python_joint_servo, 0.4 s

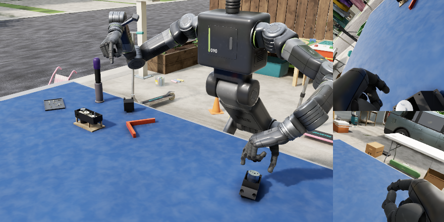R joints 41 47 -5 116 72 -85 25, 477 -244 1053, 9 41 -91, 95 25 20, 0, tips 33 78 94, 29 110 122, 5 40 64, -10 38 59, -22 38 54. L joints 59 62 -55 60 118 -70 -83, 526 443 859, 15 -8 -99, -40 91 -13, 46, tips 15 -5 125, 16 -89 126, 6 -44 87, -10 -38 73, -21 -37 63. Torso joints 270. Base. Camera 1417 876 1423, -69 -62 -38, -67 74 0
right.servo_j([0.722, 0.819, -0.083, 2.016, 1.253, -1.487, 0.433])
right.gripper.move(0.000)
right.move_thumb(0.033, 0.078, 0.094)
right.move_index(0.029, 0.110, 0.122)
right.move_middle(0.005, 0.040, 0.064)
right.move_ring(-0.010, 0.038, 0.059)
right.move_little(-0.022, 0.038, 0.054)
left.servo_j([1.035, 1.087, -0.957, 1.050, 2.057, -1.230, -1.455])
left.gripper.move(0.046)
left.move_thumb(0.015, -0.005, 0.125)
left.move_index(0.016, -0.089, 0.126)
left.move_middle(0.006, -0.044, 0.087)
left.move_ring(-0.010, -0.038, 0.073)
left.move_little(-0.021, -0.037, 0.063)
torso.move(0.270)
base.move(0.000, 0.000, 0.000)

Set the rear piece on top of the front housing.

right.move_middle(0.006, 0.040, 0.064)
right.move_little(-0.022, 0.037, 0.055)
left.gripper.move(0.096)
left.move_thumb(0.015, 0.013, 0.123)
left.move_index(0.021, -0.106, 0.124)
left.move_middle(0.004, -0.100, 0.126)
left.move_ring(-0.012, -0.101, 0.123)
left.move_little(-0.029, -0.098, 0.106)
